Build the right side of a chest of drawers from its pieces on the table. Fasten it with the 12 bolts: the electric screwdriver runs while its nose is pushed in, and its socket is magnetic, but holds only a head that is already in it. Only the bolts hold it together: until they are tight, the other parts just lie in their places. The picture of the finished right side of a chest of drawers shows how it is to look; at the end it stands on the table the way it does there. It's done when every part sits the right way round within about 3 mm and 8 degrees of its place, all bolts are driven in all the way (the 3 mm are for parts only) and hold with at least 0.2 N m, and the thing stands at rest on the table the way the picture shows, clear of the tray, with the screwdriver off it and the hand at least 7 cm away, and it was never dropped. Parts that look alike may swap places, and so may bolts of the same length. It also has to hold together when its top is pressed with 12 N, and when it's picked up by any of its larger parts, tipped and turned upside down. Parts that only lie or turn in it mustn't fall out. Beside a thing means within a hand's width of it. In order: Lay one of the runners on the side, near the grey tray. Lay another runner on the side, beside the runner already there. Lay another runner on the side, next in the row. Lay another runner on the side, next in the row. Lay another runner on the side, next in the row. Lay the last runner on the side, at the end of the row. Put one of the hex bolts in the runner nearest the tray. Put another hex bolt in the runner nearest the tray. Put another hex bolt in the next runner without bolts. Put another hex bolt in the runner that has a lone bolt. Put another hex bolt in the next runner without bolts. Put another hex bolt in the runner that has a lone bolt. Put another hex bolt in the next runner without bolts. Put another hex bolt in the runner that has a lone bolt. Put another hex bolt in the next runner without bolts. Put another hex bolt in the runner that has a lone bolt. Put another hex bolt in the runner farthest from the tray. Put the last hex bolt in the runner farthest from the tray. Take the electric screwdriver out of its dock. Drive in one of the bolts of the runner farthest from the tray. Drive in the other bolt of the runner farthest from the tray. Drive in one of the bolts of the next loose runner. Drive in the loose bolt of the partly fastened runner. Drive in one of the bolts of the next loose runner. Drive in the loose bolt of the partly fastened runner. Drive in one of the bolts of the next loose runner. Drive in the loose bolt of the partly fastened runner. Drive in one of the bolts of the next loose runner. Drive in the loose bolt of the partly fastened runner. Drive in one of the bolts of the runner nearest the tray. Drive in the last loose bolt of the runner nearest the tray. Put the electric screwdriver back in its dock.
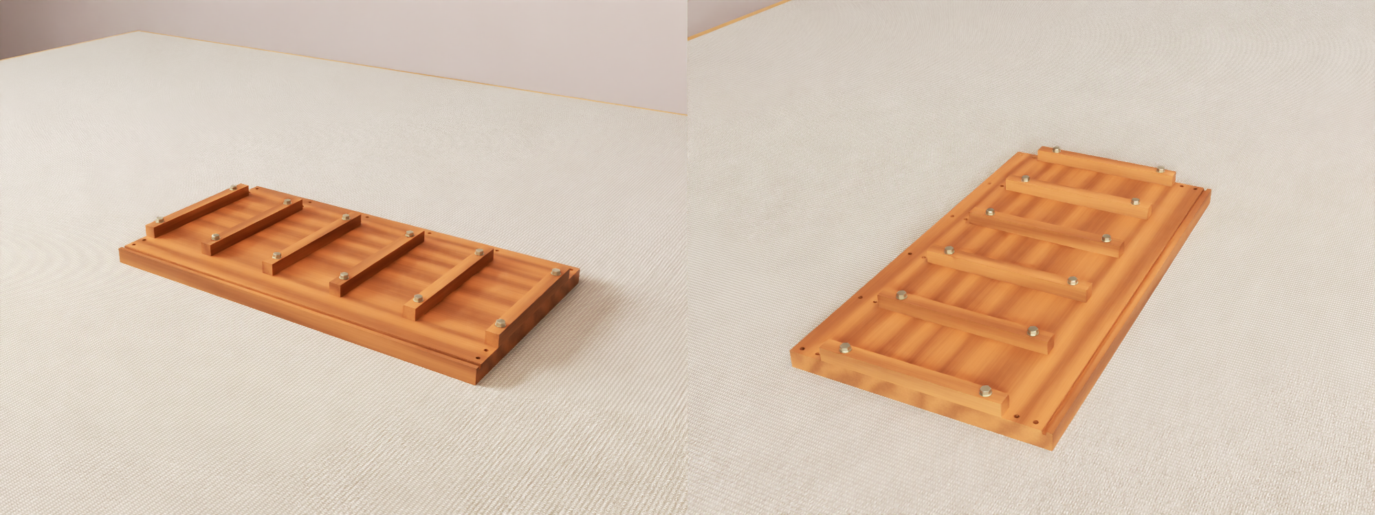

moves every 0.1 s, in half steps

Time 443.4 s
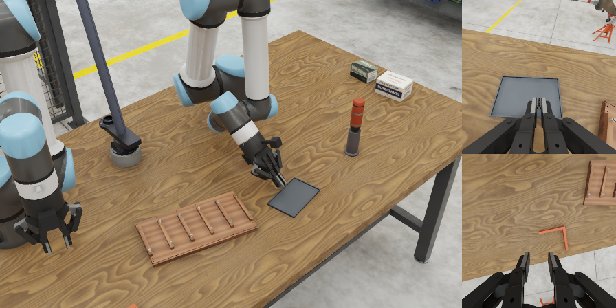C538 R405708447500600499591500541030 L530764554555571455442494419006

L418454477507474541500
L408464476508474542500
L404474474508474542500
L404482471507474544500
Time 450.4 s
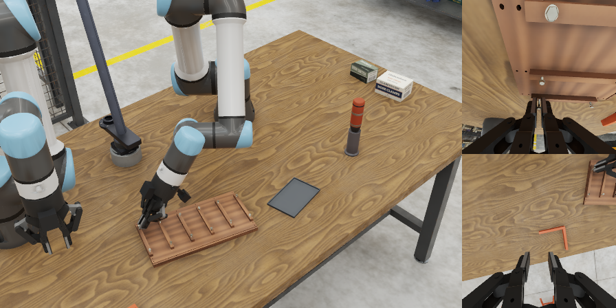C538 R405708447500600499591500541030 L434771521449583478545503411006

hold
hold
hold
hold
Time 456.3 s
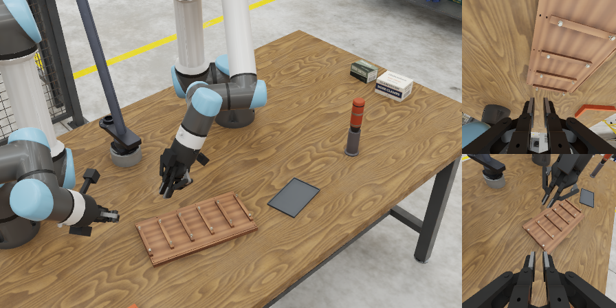C538 R424730487533576556593484466011 L451750530456586475559507420014

R529572564531532492500 L583466544510482493509
R528574560531532492500 L589468544511482494500
R525576554533532493503 L592466544511482494505
R522578548531530495500 L592468544511482494500
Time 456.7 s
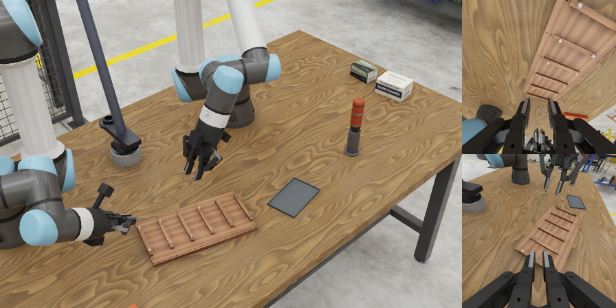C538 R431748502552556564580493441014 L472741541463590475572510431028

R518574541525528494496 L589472541510482493505
R514570528520522494500 L587474540510484493500
R508562517513514496500 L589476541510484493505
R503544508 L587476546510484493500
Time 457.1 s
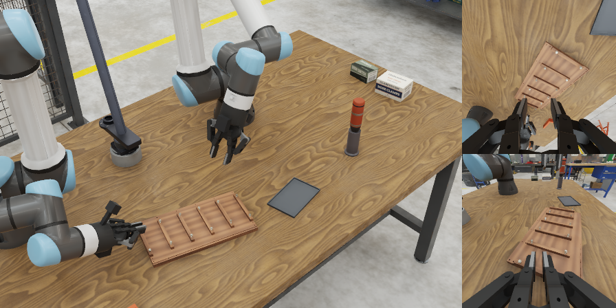C538 R434763508563544564571501429010 L491735551470592476580511441038

R500526503 L589476550510482496505
R500510500 L589476547510482496500
L590476549510484493505
L587476549510484493500
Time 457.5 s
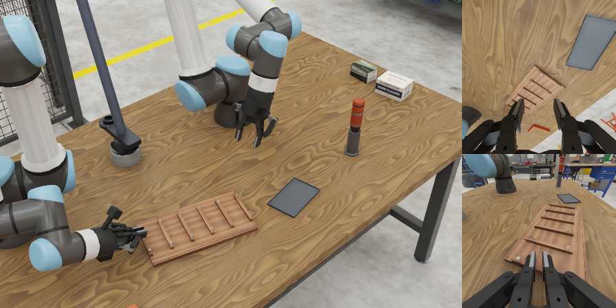C538 R434766509564544563570501429010 L508730560475594478587512452048

L587476549510484496504
L593476549510484496500
L592476547510484493505
L590478546510482493500
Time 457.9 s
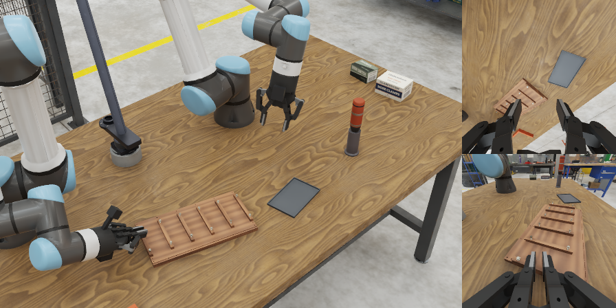C538 R434766509564544563570500428010 L530724572482596481593511465056

L587480546511482494505
L590480546511482494500
L590480546510482496500
L593482546509482494500
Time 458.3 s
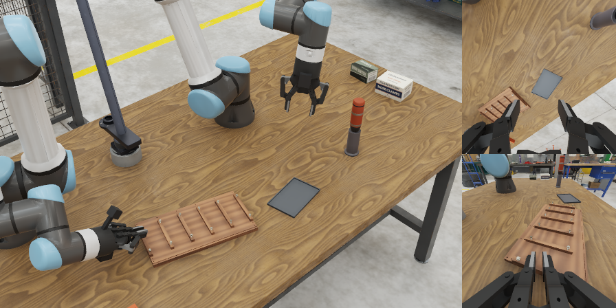C538 R434766509564544563570500428010 L549720582487598485597510479061

L592484544510482493500
L595484544511482494500
L597484547511482494505
L599486549510480493500
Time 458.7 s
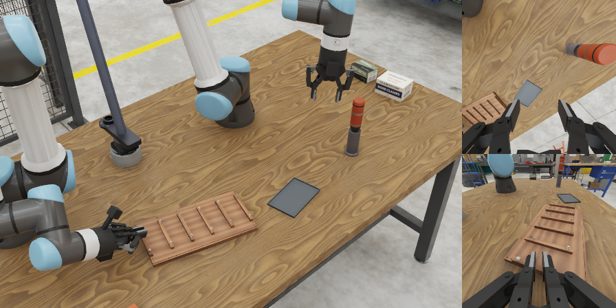C538 R434766509564544563570500428010 L569716592492599490600507493066

L597490550510478493496
L593500549511478494500
L585510546513478493500
L569522536510480493500
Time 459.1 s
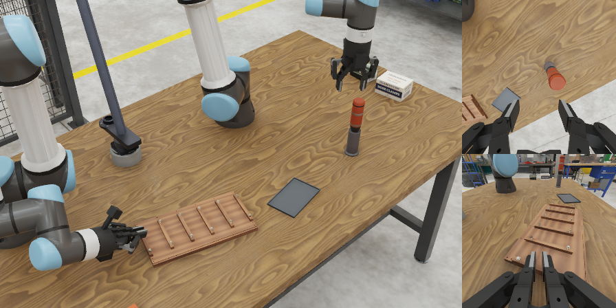C538 R434766509564544563570500428010 L589715603497600497599503510062

L549530524507486493500
L527532513504492496500
L510526504
L503514500501500499500
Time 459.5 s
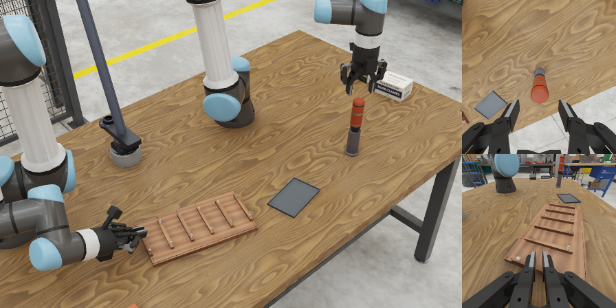C538 R434766509564544563570500428010 L596721606500600500598500517062

hold
hold
hold
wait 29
R500502500 L501504501500500500496
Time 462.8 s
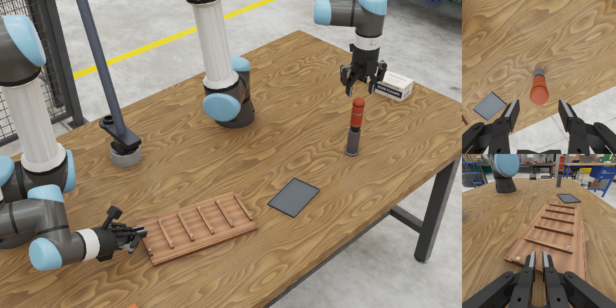C538 R434766509564544563570501428010 L596722606500600500599500517062

R500512497 L501512501
R500522497 L500524500500500500495
R499522499500502500500 L500540500
R499518499 L501552501500500500497
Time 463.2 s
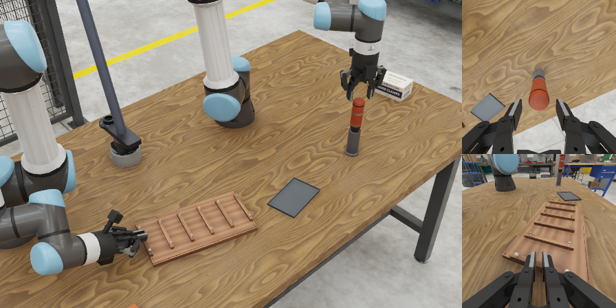C538 R434769508564544563570501428010 L596726606500600500599500517055

R500516500 L500558500
R500512500 L501554496
R500508500 L503542497
L500530500
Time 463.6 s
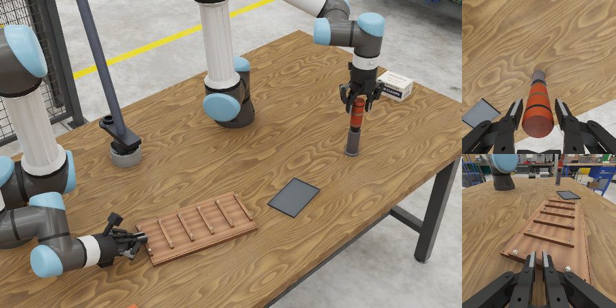C538 R434771508565543563569500428010 L596739606500600500599500517052

hold
L500502500500500500503
L500500500500500500503
L500500500500500500495
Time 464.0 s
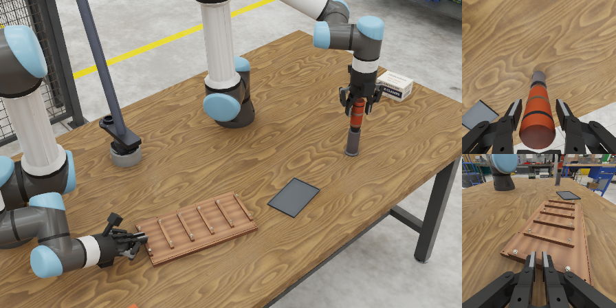C538 R434771508565543563569500428009 L596740606500600500599500517055

L500500500500500500460
L500500500500500500460
L500500500500500500462
hold
hold
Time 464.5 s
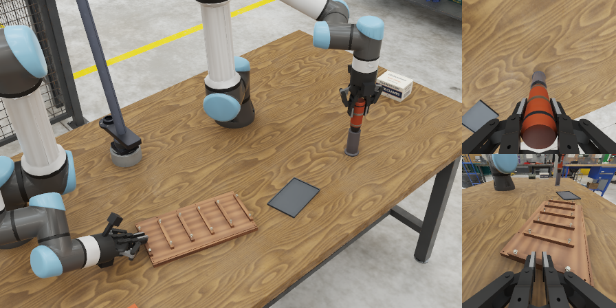C538 R434771508565543563569500428010 L596740606500600500599500517038

hold
hold
hold
hold
hold
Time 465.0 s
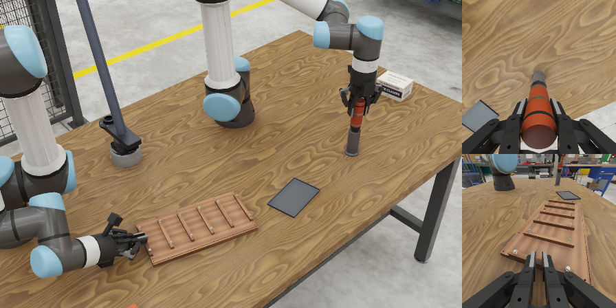C538 R434771508565543563569500428010 L596740606500600500599500517038

hold
hold
hold
hold
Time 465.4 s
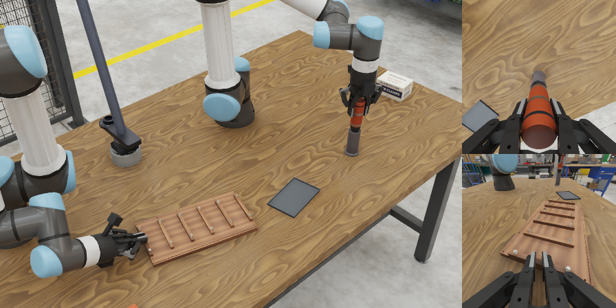C538 R434771508565543563569500428010 L596740606500600500599500517038

hold
hold
hold
hold
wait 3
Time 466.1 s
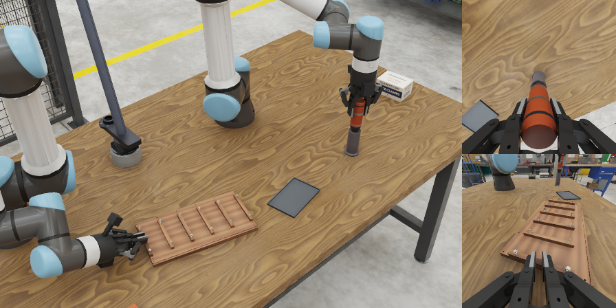C538 R434771508565543563569500428010 L596740606500600500599500517038

hold
hold
hold
hold
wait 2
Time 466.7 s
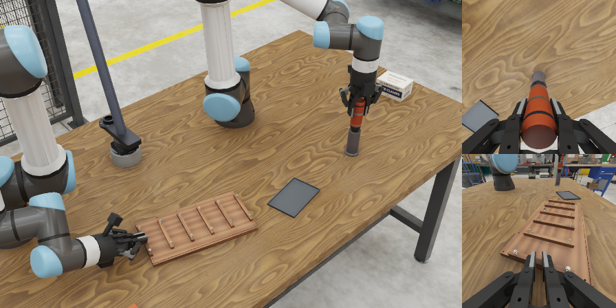C538 R434771508565543563569500428010 L596740606500600500599500517038

hold
hold
hold
hold
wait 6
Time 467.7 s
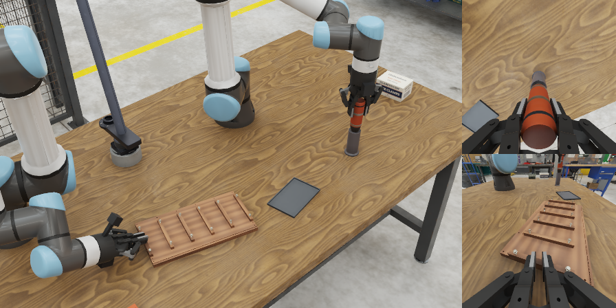C538 R434771508565543563569500428010 L596740606500600500599500517038

hold
hold
hold
hold
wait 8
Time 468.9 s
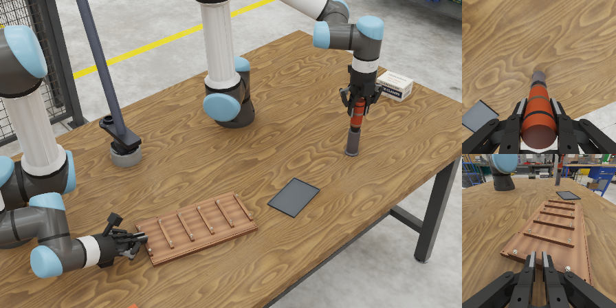C538 R434771508565543563569500428010 L596740606500600500599500517038

hold
hold
hold
hold
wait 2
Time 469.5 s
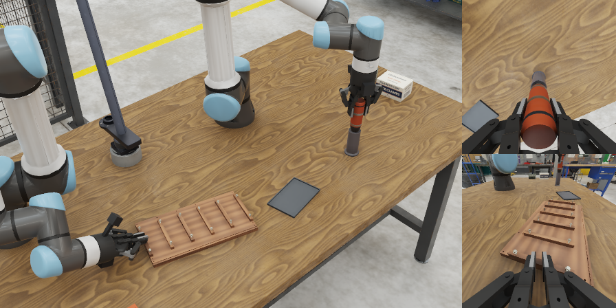C538 R434771508565543563569500428010 L596740606500600500599500517038

hold
hold
hold
hold
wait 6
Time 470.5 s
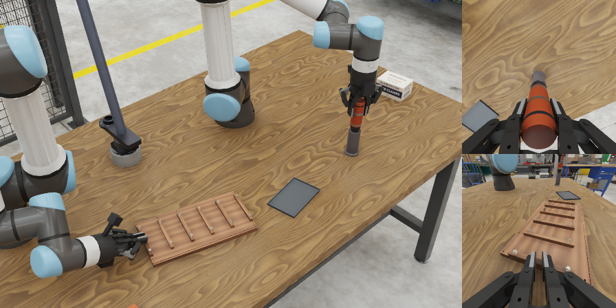C538 R434771508565543563569500428010 L596740606500600500599500517038

hold
hold
hold
hold
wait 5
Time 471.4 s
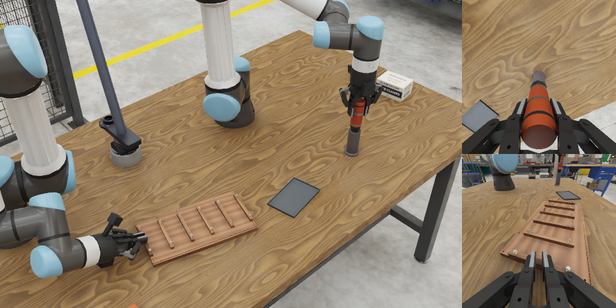C538 R434771508565543563569500428010 L596740606500600500599500517038

hold
hold
hold
hold
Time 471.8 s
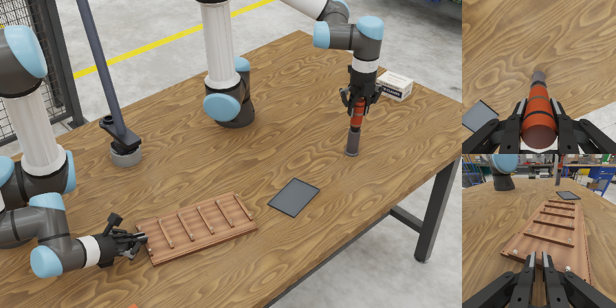C538 R434771508565543563569500428010 L596740606500600500599500517038

hold
hold
hold
hold
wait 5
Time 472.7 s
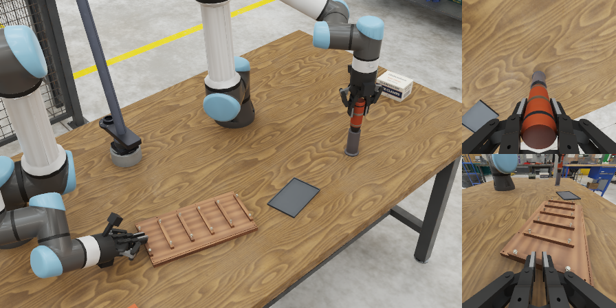C538 R434771508565543563569500428010 L596740606500600500599500517038

hold
hold
hold
hold
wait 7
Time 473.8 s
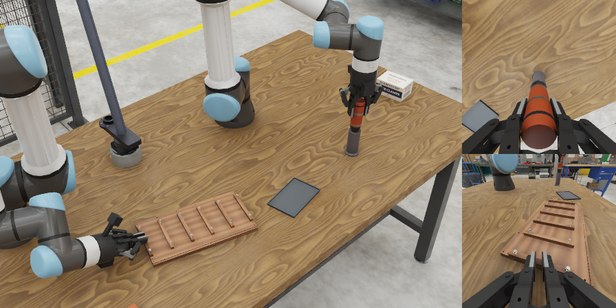C538 R434771508565543563569500428010 L596740606500600500599500517038

hold
hold
hold
hold
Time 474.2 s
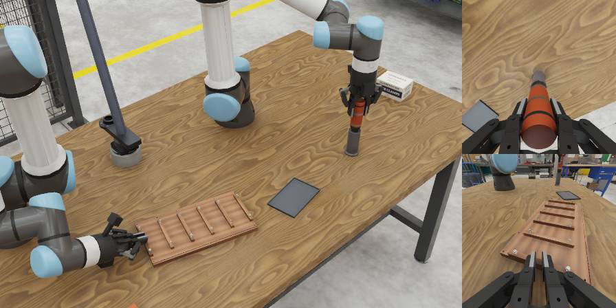C538 R434771508565543563569500428010 L596740606500600500599500517038

hold
hold
hold
hold
hold
